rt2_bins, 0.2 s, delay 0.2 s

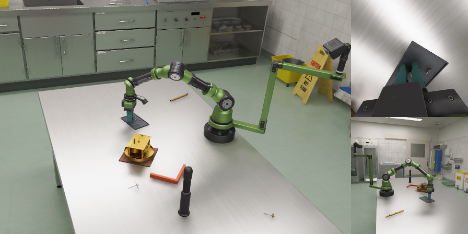R 96 -495 17, 0 0 -100, -98 -21 0, 14. Camera 1715 333 1079, -82 -28 -50, -36 93 7

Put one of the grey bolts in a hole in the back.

0 128 128 127 128 128 128 216
